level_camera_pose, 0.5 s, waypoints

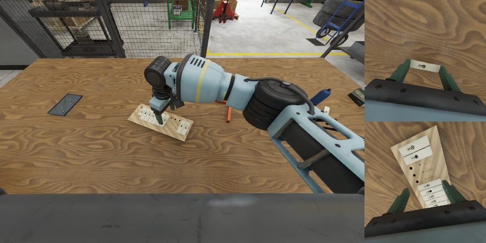R -69 425 336, 0 100 1, -51 1 -86, 82. L -713 437 111, 4 100 1, 99 -4 10, 72. Base. Head 0 55. Camera 1245, 0 82 57, 100 0 0
R483606334500600501449501414082 L322609278504600501599496510072 B500500500 E500500

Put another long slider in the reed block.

R506586337499600500402499480086 L343599290501600500599499510068
